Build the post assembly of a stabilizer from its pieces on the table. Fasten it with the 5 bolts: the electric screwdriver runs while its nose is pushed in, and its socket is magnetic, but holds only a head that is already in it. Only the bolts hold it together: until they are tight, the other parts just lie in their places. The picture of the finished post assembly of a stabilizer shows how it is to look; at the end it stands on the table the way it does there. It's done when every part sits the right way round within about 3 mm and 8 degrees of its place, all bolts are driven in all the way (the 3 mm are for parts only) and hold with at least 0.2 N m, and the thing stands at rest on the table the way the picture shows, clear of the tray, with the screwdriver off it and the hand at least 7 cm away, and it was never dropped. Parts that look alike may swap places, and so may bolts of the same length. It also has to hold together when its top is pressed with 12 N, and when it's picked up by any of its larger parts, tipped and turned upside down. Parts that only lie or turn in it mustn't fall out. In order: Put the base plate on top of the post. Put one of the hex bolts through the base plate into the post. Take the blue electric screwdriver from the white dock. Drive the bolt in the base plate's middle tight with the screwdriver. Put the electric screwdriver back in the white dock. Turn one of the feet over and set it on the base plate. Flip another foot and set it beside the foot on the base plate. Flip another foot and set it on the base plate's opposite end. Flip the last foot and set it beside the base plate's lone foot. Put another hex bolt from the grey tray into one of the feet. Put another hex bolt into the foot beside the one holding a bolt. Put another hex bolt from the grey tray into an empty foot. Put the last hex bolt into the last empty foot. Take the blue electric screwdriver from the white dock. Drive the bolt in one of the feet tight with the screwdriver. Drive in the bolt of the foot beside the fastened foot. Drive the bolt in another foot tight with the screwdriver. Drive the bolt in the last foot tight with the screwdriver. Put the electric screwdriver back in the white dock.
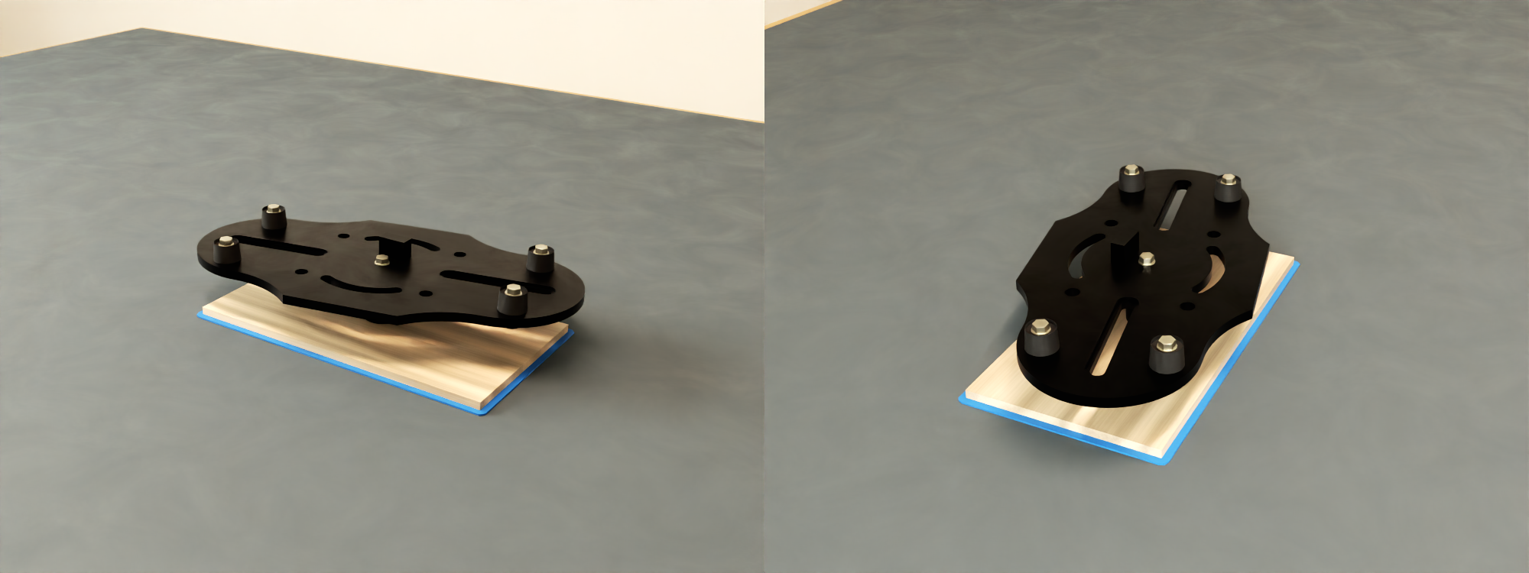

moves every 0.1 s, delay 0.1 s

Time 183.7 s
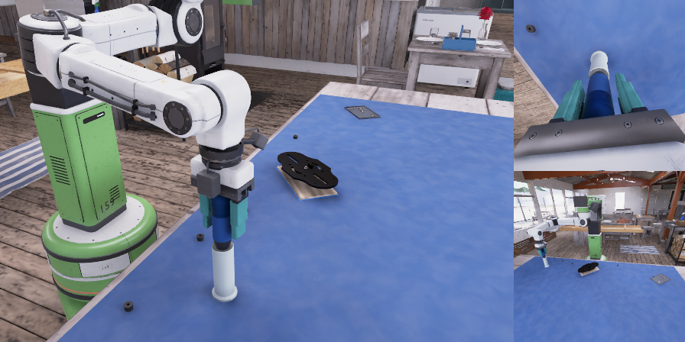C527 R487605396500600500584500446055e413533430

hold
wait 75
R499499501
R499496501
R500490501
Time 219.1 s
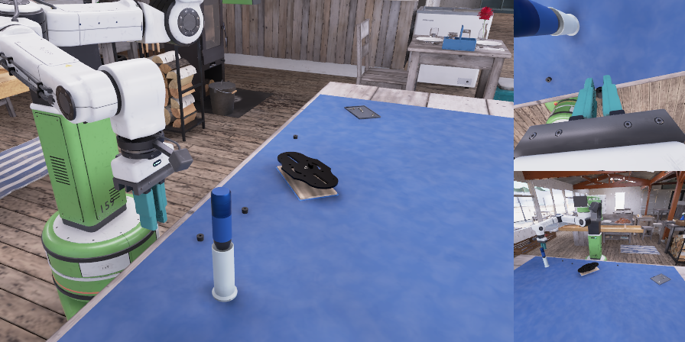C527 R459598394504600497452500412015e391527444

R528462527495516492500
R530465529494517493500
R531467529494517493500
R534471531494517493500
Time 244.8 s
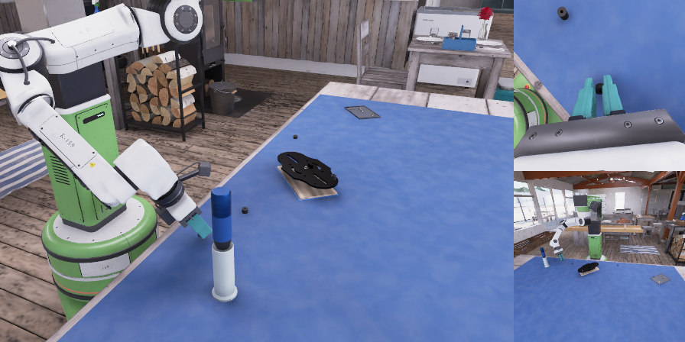C527 R472636438546583531554501416016e381550456

R501500501513499479500
R501500501510499484500
R501501501507499490500
R500502500503499495500
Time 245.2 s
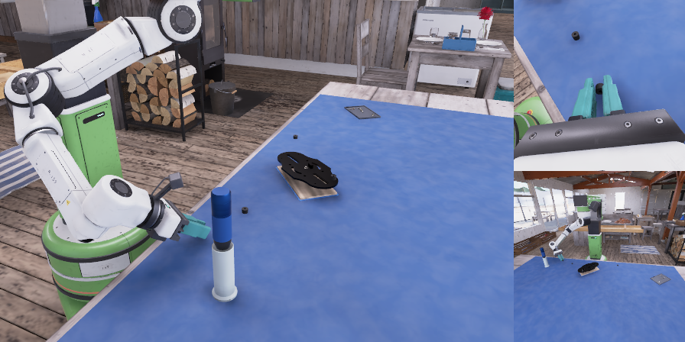C527 R472636438567558545555500417016e380568467

R500503501
R500503501
hold
R500501500
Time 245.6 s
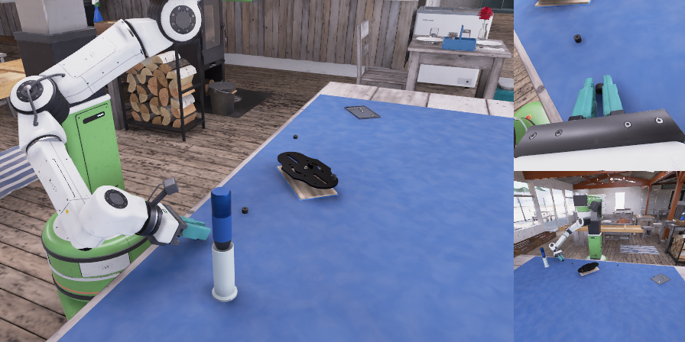C527 R472637438570554547556500417016e381571467

hold
hold
hold
hold
hold
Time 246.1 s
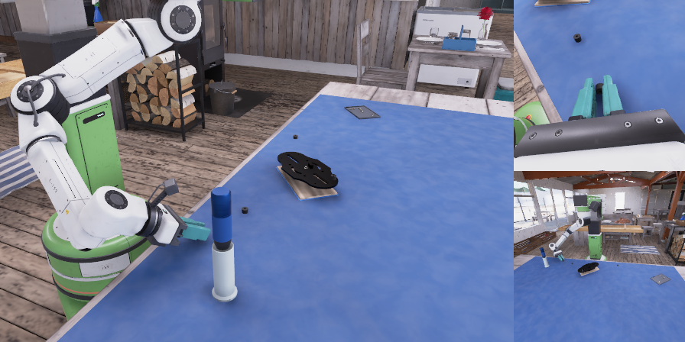C527 R472637438570554547556500417016e381571467

hold
R500501500500500500514
hold
hold
hold
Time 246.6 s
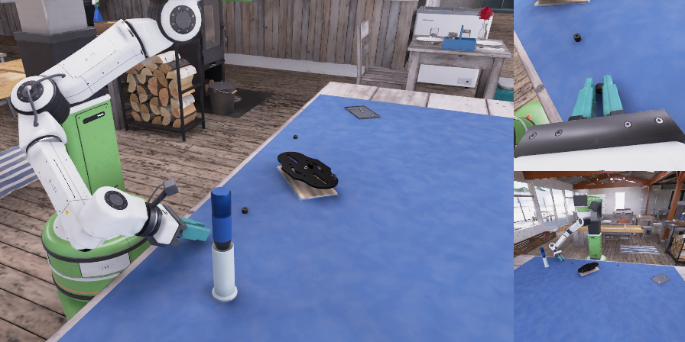C527 R472637438570554547556500417023e381571467

R500499500
hold
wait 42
R500500500500500501500
R500499500499500502500
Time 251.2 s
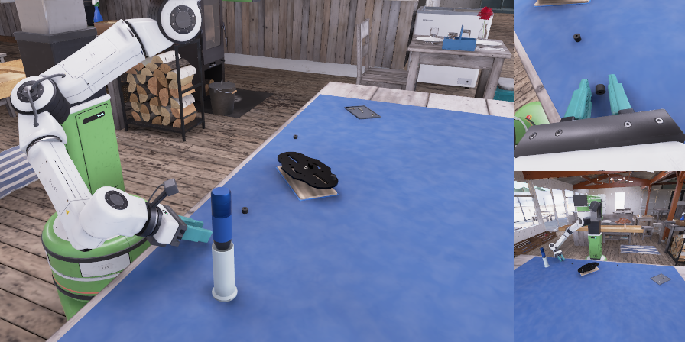C527 R472637438570554547556500417030e381571467

R501497500497500505500
R501495501494500510500
R501495501491500514500
R501496501487500519500
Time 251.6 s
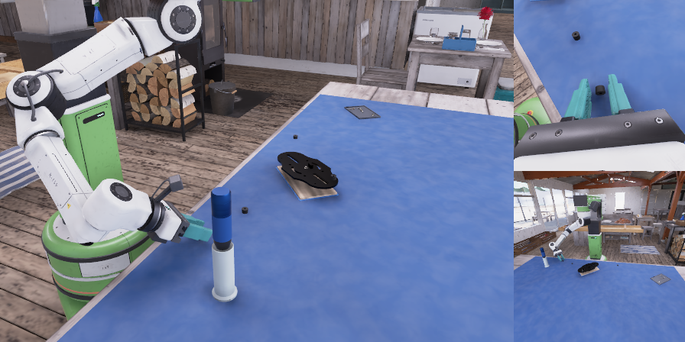C527 R472636438565562545556501417030e380566465

R501497502485499522500
R502498502484499523500
R502499501484500523500
R502500501484500524500
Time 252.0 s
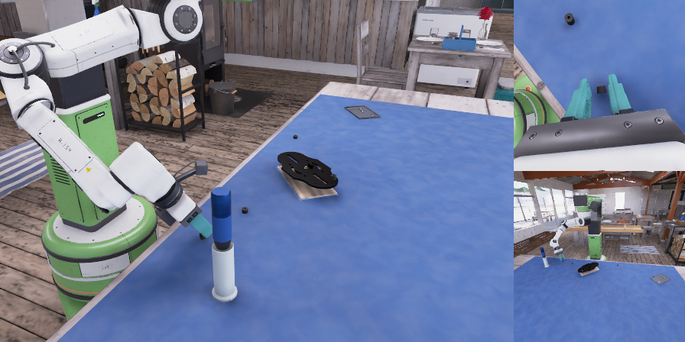C527 R473635439542586530557501418030e382546454

R502501502484499524500e555449453
R501502502484499524500
R500504501484500523500
R500506499485500520500
